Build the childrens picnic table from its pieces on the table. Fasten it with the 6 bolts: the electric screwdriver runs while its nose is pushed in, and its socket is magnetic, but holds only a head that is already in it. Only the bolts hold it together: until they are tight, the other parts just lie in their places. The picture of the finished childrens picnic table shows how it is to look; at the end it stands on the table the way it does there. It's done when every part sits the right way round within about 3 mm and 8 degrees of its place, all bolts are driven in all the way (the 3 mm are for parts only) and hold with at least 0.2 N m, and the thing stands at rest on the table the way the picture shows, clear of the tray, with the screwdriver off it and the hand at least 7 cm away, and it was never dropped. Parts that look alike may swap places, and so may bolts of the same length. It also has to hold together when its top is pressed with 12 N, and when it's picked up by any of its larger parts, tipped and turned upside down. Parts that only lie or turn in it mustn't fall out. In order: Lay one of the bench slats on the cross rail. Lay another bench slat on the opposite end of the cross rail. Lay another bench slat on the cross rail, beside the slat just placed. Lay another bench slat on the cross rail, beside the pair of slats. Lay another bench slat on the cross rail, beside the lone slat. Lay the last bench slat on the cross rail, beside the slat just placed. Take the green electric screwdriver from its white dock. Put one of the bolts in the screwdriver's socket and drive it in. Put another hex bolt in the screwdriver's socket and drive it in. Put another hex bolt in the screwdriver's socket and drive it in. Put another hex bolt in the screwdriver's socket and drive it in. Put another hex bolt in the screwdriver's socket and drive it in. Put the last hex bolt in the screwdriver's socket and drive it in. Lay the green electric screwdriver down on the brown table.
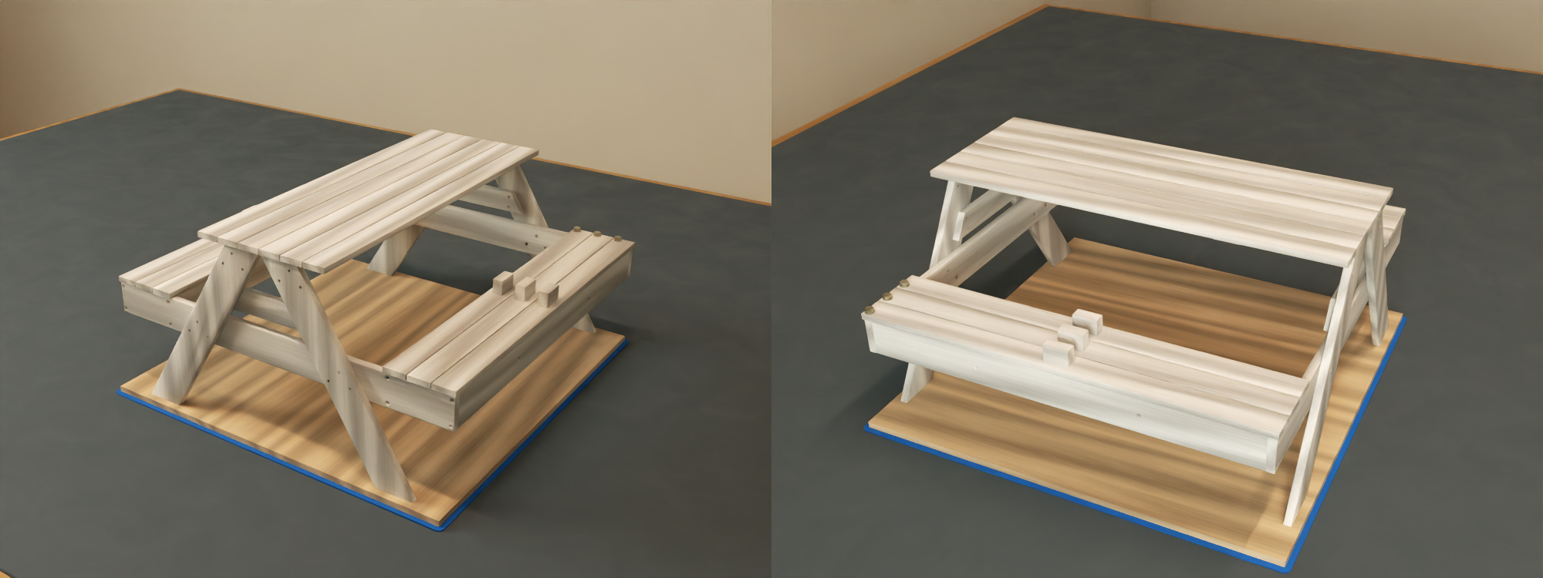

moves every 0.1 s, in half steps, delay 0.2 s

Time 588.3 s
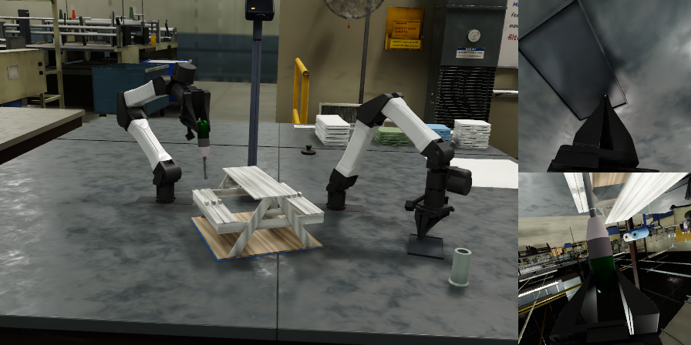C516 R463576627553531421584495555035 L626647603500600499443501582002

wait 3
R511438485 L494502499501500504500
R522422479482502483500 L483482497497504507500
R540404467479504478500 L463464497492510512500
R558392455478506474500 L443448493485518517500
R577390447477506470500 L423436491478524521500
R589392445477508466500 L403434495477528525500
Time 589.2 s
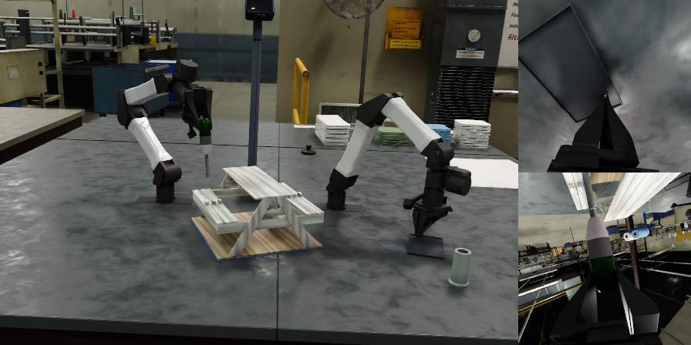C516 R469571622552529420584495554035 L620643603491600496448499585002

R600402449478508464500 L393436504477530529500
R605402454478508462500 L389438508478530531500
R606404462479508459500 L392440510477528529500
R606406470479508457500 L393438508477528527500
R608414478481508455500 L397438505477528527500
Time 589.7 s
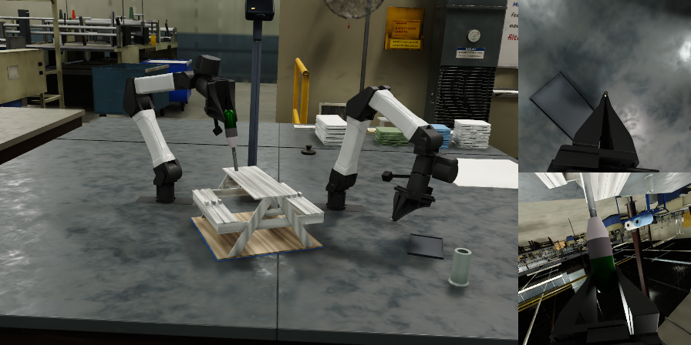C516 R488564612551519416586489550035 L600630602470594484466506594002

R607422484483508455500 L399438504479528527500
R609430492486506454500 L399440504479528529500
R610434500488504451500 L399440506479530529500
R604438509488500453500 L406444509479528529500
R591440514489498455500 L415450511481526526500
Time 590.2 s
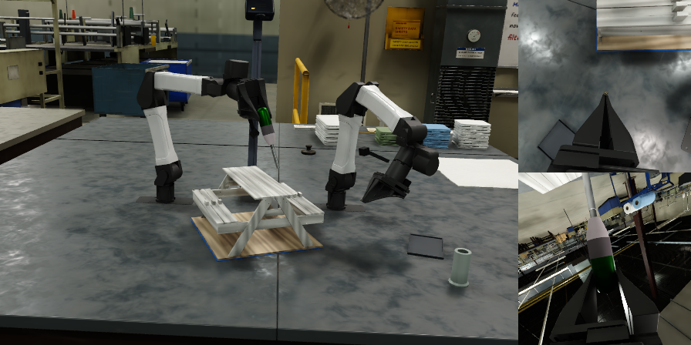C516 R513562608548506412586478546035 L576616603446581477485517597002

R577440517489496457500 L425456513484522524500
R565440517492494461500 L435462513486518519500
R551442518493492465500 L450466514489512517500
R538444517494490469500 L464472514492508512500
R527440513492492471500 L478480511
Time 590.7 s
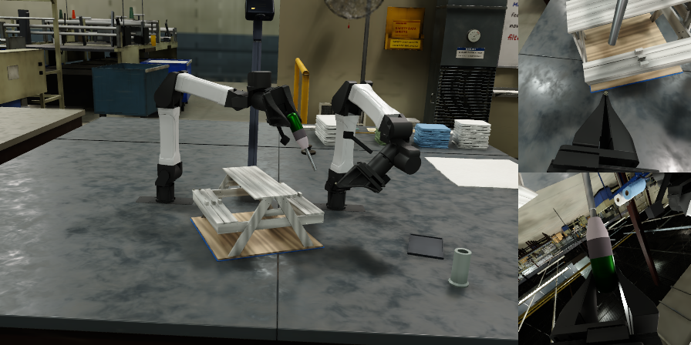C516 R533565611551499414581468549035 L559606604428566479498529596002

R516436509 L486488509499504504500
hold
hold
hold
hold
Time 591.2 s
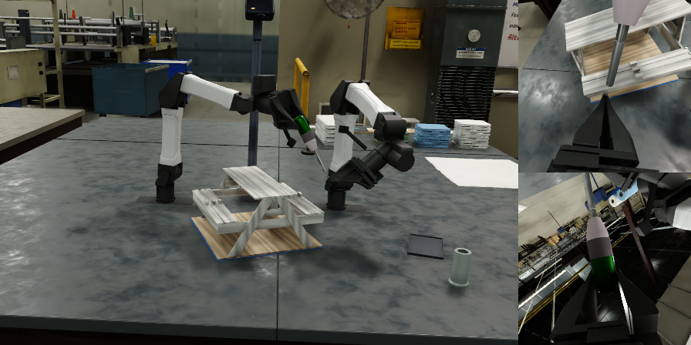C516 R536566613554497416579467552035 L556604605425563479500531595002

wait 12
R503432505 L495492505501500504500
R497426505 L495488505504498507500
R495424503492500473500 L493484506504498509500
L489482506504498511500
L489482506504500511500
R497428505493498475500 L491484506504500509500
R497434505493498477500 L491486504504500509500
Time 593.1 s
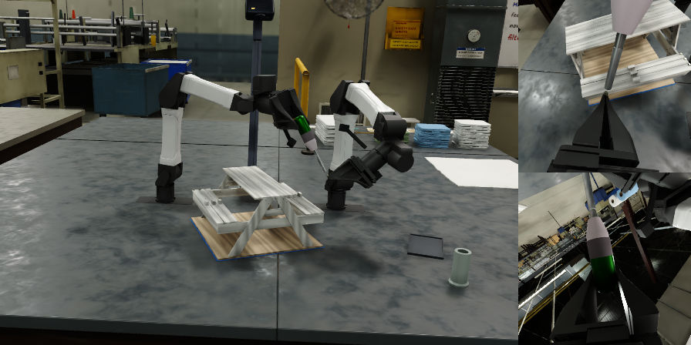C516 R536566613553497416579467551035 L555602606423560480498528596002

R499438506 L492486502502500508500
R499442506494498479500 L490484502502500508500
R499446504496498480500 L489480504500500510500
R499448504 L489480504
L489480504500500512500
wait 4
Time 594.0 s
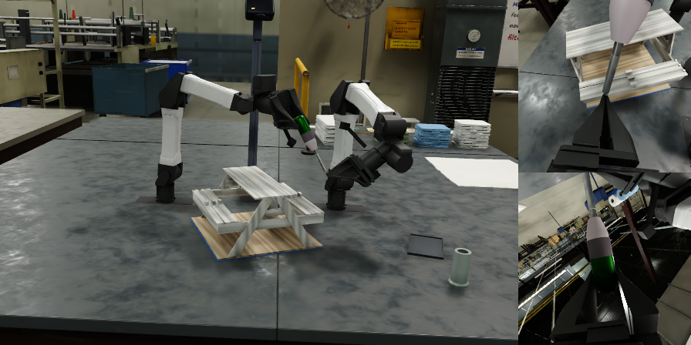C516 R536566613554497416579467552035 L554601607421558481497527596002

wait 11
R499442504494498479500 L494488501501500506500
R495428503493500475500 L502500498500500498500
R495424503 L507508496497500495500
L509510494496500491500
L509510494496502491500
L509512496498502490500
L509510494496500491500
R495422505492500473500 L509508492496500493500
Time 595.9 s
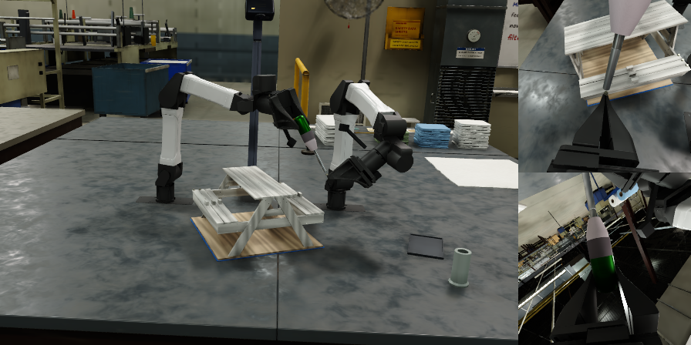C516 R536566613554497416579467551035 L555603606424562481499528596002

L505506495
hold
L505504495497500496500
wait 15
L502496498500500500500
R495424503 L500488498501498506500
L496484499502498510500
L494482499500498510500
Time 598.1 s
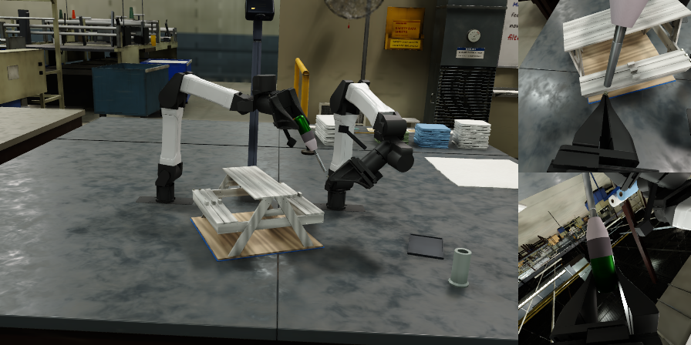C516 R536566613554497416579467551035 L556603606425563481499529596002

R495426503493500475500 L494484499500498508500
R496430503 L494486501502500508500
R497434505493498477500 L492486502502500508500
R496438503 L492484502502500508500
R499442504496498478500 L494486499
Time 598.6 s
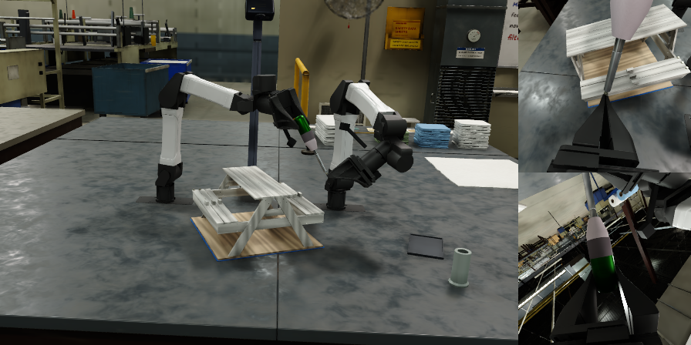C516 R536566613554497416579467551035 L554601607421559481497527596002

R499448506496498480500 L492482502500498508500
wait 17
R499456504493494485500 L490480502500498510500
R499474506491486494500 L488474502
R502484510486476501500 L486472503500498512500
R500486510482470502500 L488472502
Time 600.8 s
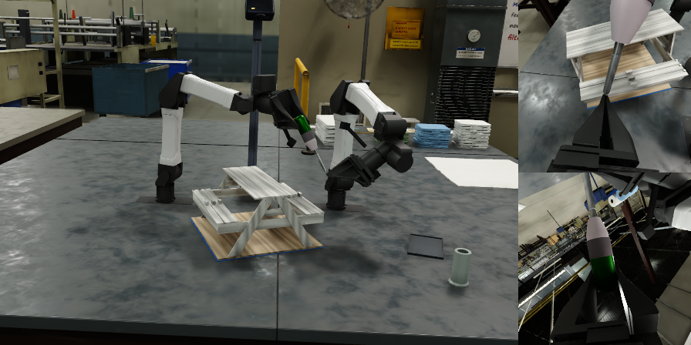C516 R536566613557496418577470556035 L554600607421558481497527596002

R500486508480466504500
R498488509478464504500
R498488509478464504500
R498488509478466504500
R495486507478468504500
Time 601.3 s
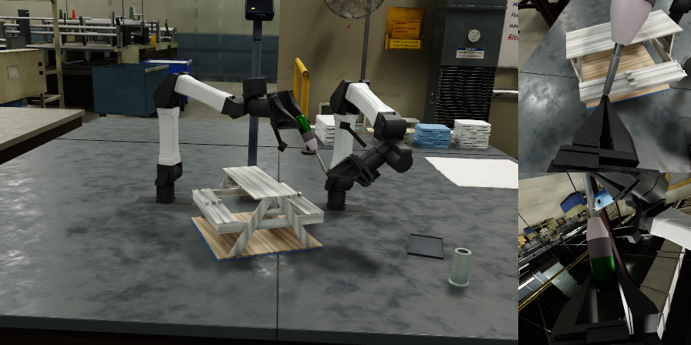C516 R537566613575490435563483576035 L554600607421558482497526596002

R493486507480472504500
R493486507486480501500
hold
R493486504493496497500
hold
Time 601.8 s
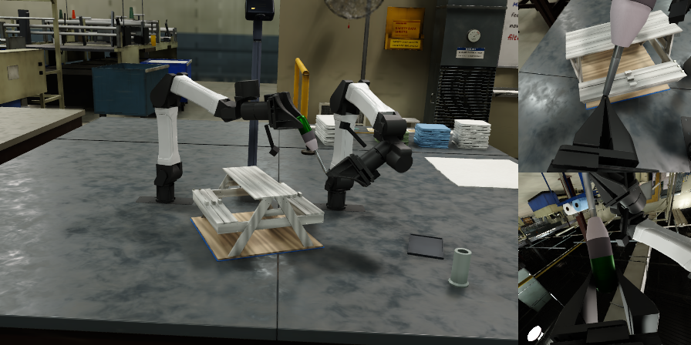C516 R537566614586488451548494587035 L554600607421558482497526596001

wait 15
R493482504
R493454506493498487500 L494484501499500506500
R491422508489500478500 L498494500500500500515
R491412508487500476500 L500496500500500500513
R489412504487500476500 L500496500
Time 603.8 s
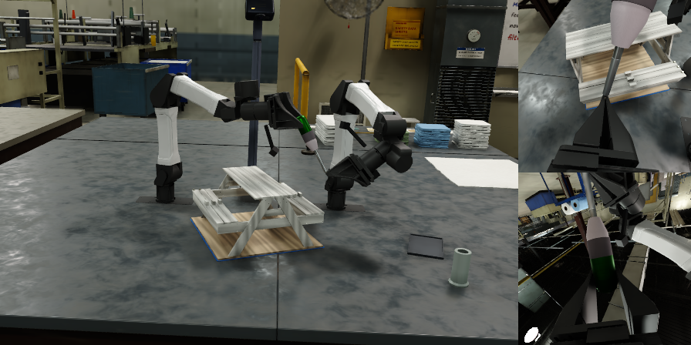C516 R537566614587488452548495588035 L554600607421558482497527596002

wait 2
R491412508
hold
R479408508489500478500 L503498493492506502500
R466404511492500479500 L505500485484514503500
R450404516494500483500 L488498472475526509500
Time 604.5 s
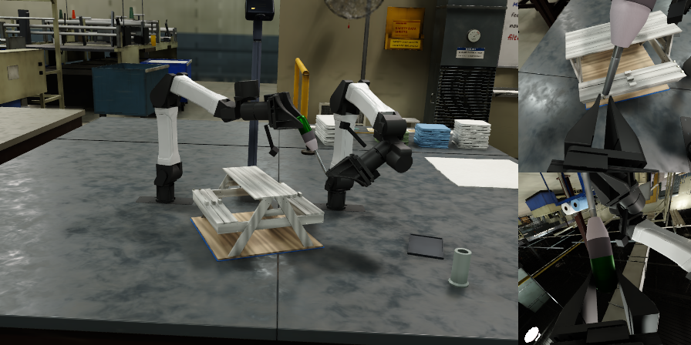C516 R536566614587488451548494587035 L554600607421558481498528596014

R436404517495502485500 L464494463468538515500
R422410518497504486500 L432492455461548518500
R417420521500504488500 L410492451459552519500
R410434520498508492500 L397490454458552515500
R408444517497512496500 L393488459460548512500
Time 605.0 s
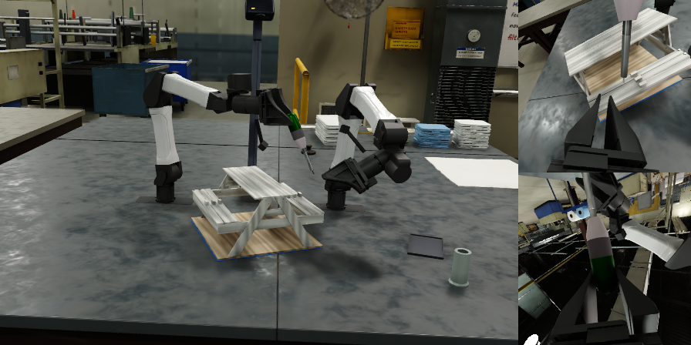C516 R526563617586497449550492586035 L546600600412547492519550585014

R411446514496514499500 L393484467465542509500
R413444512491514498500 L390484470471538506500
R410436510487516497500 L385484475472536504500
R408428509483518495500 L383484479476532501500
R408430509480520494500 L387486488480528500500
